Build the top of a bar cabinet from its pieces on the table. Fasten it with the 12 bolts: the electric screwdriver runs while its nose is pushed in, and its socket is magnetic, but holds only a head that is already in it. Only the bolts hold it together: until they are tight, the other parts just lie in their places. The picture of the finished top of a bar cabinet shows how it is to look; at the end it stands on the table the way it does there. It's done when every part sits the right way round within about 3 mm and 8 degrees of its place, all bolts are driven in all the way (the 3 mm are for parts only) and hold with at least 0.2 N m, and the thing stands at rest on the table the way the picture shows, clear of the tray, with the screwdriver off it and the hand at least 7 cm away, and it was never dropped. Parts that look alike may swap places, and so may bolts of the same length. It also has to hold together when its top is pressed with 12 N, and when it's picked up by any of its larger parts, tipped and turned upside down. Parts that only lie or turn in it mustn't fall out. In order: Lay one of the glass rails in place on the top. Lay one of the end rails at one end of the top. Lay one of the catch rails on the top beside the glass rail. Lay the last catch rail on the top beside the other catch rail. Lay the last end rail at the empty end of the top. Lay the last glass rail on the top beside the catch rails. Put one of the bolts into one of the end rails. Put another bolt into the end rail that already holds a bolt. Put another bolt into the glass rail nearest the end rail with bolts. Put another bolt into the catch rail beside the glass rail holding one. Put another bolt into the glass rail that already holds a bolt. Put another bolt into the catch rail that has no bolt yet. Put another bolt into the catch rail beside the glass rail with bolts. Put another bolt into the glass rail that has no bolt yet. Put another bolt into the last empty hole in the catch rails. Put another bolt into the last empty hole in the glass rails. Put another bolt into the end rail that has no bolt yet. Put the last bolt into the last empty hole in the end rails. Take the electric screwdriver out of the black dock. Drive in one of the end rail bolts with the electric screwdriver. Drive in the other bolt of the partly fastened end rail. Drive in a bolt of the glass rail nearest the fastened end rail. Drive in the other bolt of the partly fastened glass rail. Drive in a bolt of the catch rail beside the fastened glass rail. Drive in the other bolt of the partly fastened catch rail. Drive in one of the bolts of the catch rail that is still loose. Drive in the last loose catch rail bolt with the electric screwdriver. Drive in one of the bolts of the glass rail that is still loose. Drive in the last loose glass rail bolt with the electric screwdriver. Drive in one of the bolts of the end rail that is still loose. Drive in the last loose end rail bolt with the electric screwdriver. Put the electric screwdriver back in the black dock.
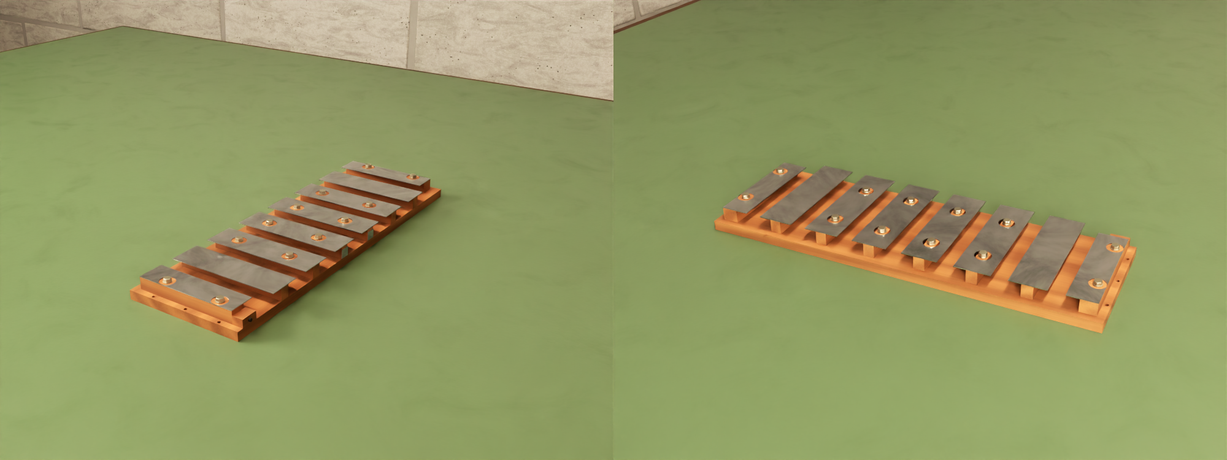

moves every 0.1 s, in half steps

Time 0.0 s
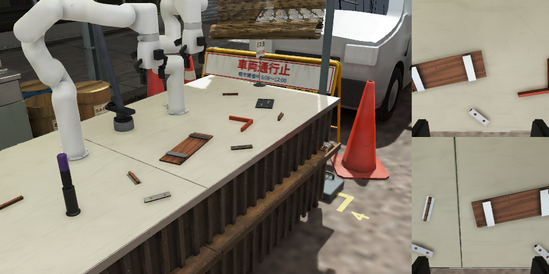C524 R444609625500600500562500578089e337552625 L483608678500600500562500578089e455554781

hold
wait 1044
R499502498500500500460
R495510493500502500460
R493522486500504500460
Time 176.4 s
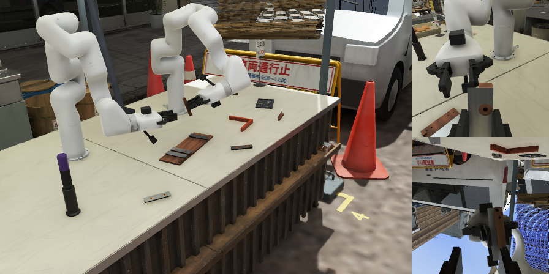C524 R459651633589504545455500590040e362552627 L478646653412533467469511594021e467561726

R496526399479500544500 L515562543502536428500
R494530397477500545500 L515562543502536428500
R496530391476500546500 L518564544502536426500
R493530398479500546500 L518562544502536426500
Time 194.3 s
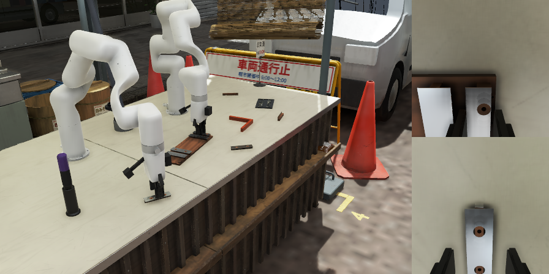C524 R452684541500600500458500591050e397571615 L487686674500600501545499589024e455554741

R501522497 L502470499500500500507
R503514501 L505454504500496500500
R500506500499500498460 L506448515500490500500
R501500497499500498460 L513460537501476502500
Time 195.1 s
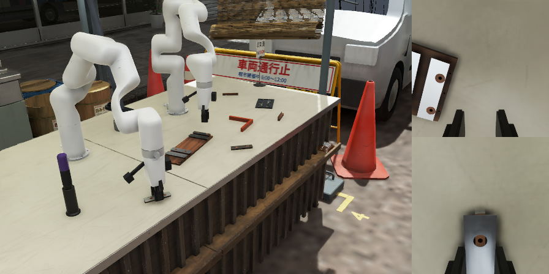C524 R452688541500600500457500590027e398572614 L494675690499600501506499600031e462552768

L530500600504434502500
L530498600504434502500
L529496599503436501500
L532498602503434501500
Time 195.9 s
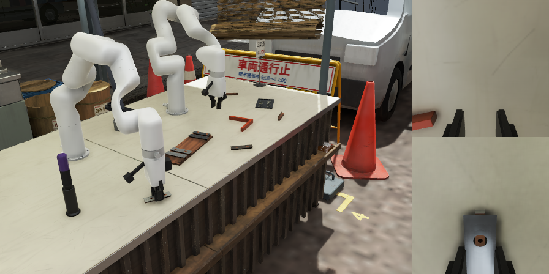C524 R452688541500600500457500590026e398572614 L508674734495600501420495560031e443559794

L532500599503434501500
L534500598503436501500
L534500598504434499500
L534500598504434499500e490492475
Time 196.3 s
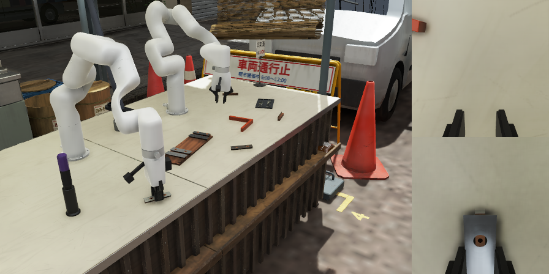C524 R452688541500600500457500590026e398572614 L514675755494600499401494514031e434560791

L535498597503436501500
L538498600503434501500
L537500599504436499500
L536500602503434498500
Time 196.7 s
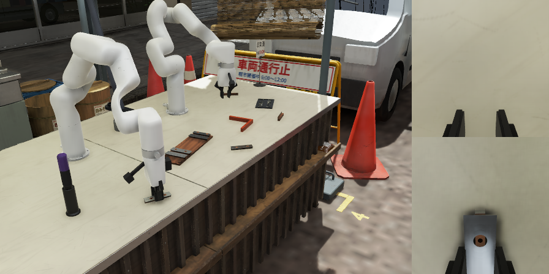C524 R452688541500600500457500590026e398572614 L522675777494600498406494466031e437557785

R500500500 L532500599503436498500
L532500602503434498500
L530500596503438498500
L530498596503438498500
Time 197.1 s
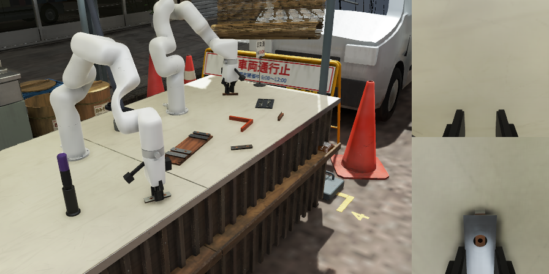C524 R452688541500600500457500590026e398572614 L528675798496600497433496426031e447553779

L531498595503436498500
L533500597504436499500
L534498598506438498500e629510416
L536504587505444497500
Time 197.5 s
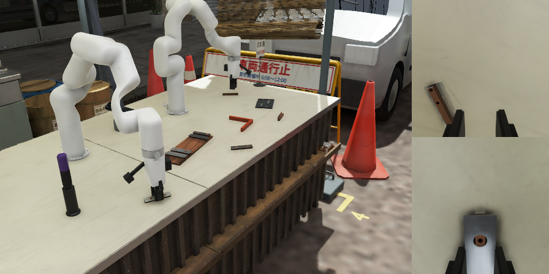C524 R452688541500600500457500590026e398572614 L535674818498600499474498404031e469553765

L527522571502454496500
L520534542501470497500
L508532526502484499500
L503522508502494499500
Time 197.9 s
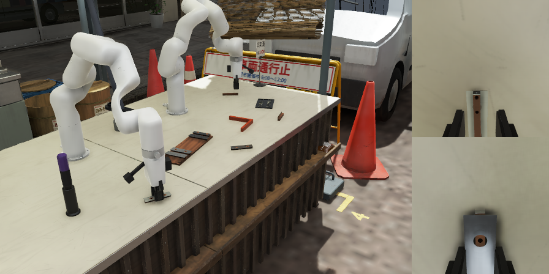C524 R452688541500600500457500590026e398572614 L539679829499600499498499400031e487559760

hold
hold
hold
hold
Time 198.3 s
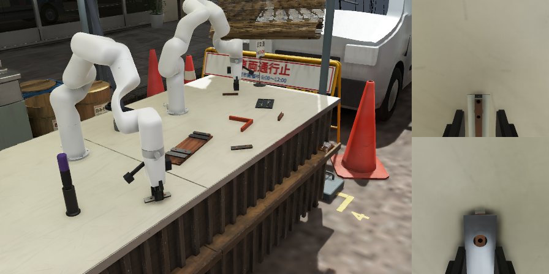C524 R452688541500600500457500590026e398572614 L539681830500600500499500400031e488560760

L500500500
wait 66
R500486500
R498464501
R501452509500494500500
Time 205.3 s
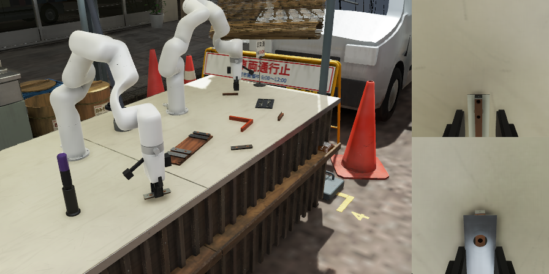C524 R452682541501600500457500590026e397571615 L539681830500600500499500400031e488560760

R504458527501482502500
R512474553501466502500
R519486577501452502500
R519500598501440502500
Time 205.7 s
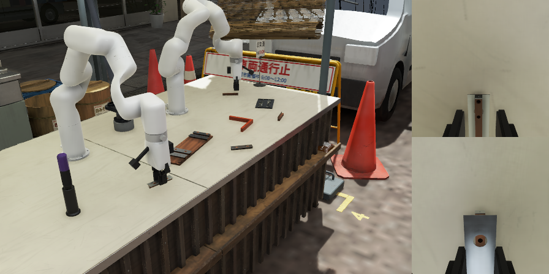C524 R454678554499600501433499575026e392565619 L539681830500600500499500400031e488560760

R519502606501432502500
R521502607501430502500
R523504608501432502500
R524500605503432501500
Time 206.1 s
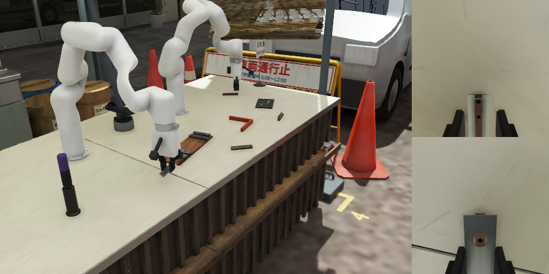C524 R459678577498600501405498531026e386561625 L539681830500600500499500400031e488560760

R523496603503428501500
R522496602501430502500
R519496606501430502500
R518498604500430500500
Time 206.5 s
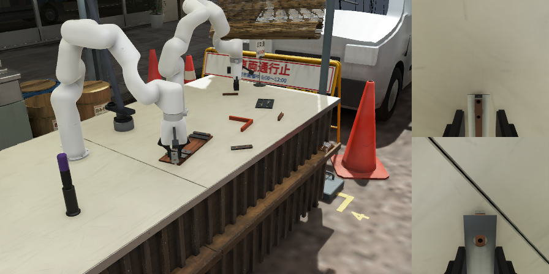C524 R463677599497600501402497479026e383559629 L539681830500600500499500400031e488560760

R521498605502428499500
R521500607502430499500
R522498606500430500500
R519502601500432500500
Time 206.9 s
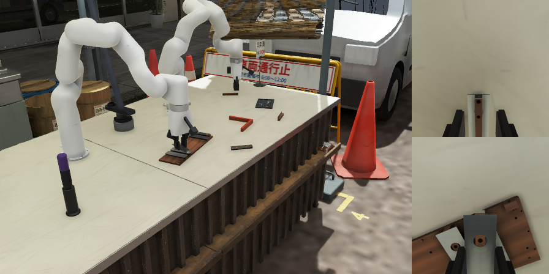C524 R468677622497600499427497432026e382558633 L539681830500600500499500400031e488560760

R518504597500436500500
R516510576499450498500
R512522553502466499500
R504530524502482499500
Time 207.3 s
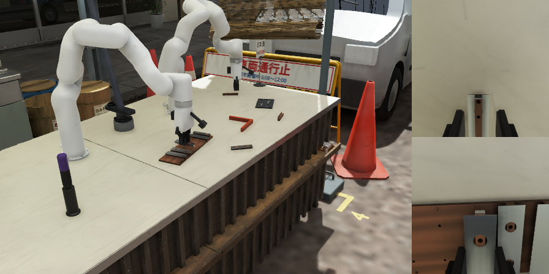C524 R471681636497600499454498411026e385560636 L539681830500600500499500400031e488560760

R503524508
R501514502
R500506500500500500500
hold
hold
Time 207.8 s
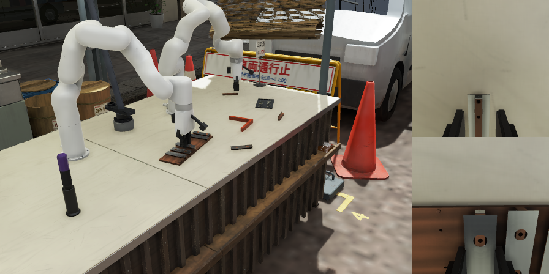C524 R471683637498600499455498411026e387561636 L539681830500600500499500400031e488560760

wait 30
R500504500
R501508502
R501512502
R503510501
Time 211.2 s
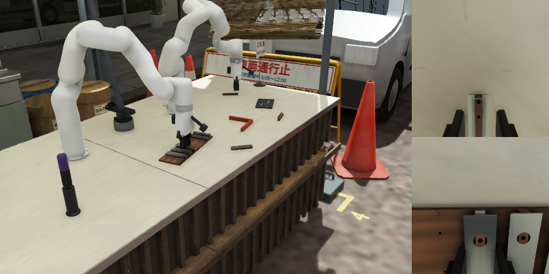C524 R471685637498600499455498411026e388562636 L539681830500600500499500400031e488560760

R500508500
hold
R500502500
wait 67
R500502500500500500515 L500502500
R500502500500500500504 L499512503
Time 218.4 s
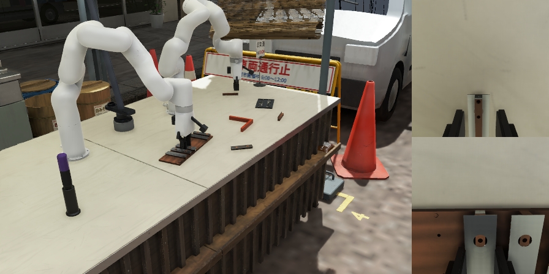C524 R471686637498600498455498411026e388562636 L539681830500600500499500400031e488560760

R500500500 L498522504
R500488500 L499530503
R498472497 L500528500
R502448499500500500500 L499522498
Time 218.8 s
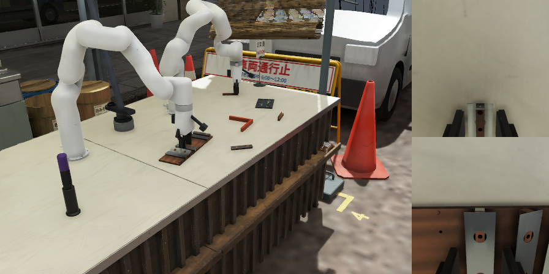C524 R471683637498600498455498411042e387561636 L539686830500600500499500400031e492562761

R503430501 L498516501
R503420501
R497428499 L500502500500500500469
R500446500
